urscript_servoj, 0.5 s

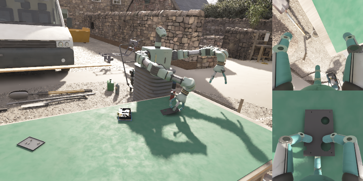R joints 85 13 -102 54 -139 121 51, 596 -208 27, -14 -39 -91, -65 73 -21, 33, tips 0 -25 133, 21 12 133, -22 12 133. L joints 111 48 -107 86 -111 109 -89, 540 329 199, -1 0 -100, 0 -100 0, 142, tips 0 82 147, 71 -41 147, -71 -41 147. Torso joints 282. Base. Camera 1528 -1145 650, -80 49 -35, 50 86 7
servoj([1.4840, 0.2343, -1.7808, 0.9499, -2.4320, 2.1083, 0.8854]) # right
rq_move(196) # right
set_thumb([0.000, -0.025, 0.133]) # right
set_index([0.021, 0.012, 0.133]) # right
set_middle([-0.022, 0.012, 0.133]) # right
servoj([1.9331, 0.8342, -1.8660, 1.4958, -1.9443, 1.9038, -1.5574]) # left
rq_move(0) # left
set_thumb([0.000, 0.082, 0.147]) # left
set_index([0.071, -0.041, 0.147]) # left
set_middle([-0.071, -0.041, 0.147]) # left
set_torso([0.282])
set_base([0.000, 0.000, 0.0000])

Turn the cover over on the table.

servoj([1.5889, 0.2503, -1.8437, 1.0011, -2.4098, 2.2122, 0.8253]) # right
rq_move(211) # right
set_thumb([0.000, -0.022, 0.131]) # right
set_index([0.017, 0.010, 0.130]) # right
set_middle([-0.017, 0.009, 0.128]) # right
servoj([1.9339, 0.8337, -1.8665, 1.4983, -1.9462, 1.9043, -1.5545]) # left
set_base([0.000, 0.000, -0.0001])
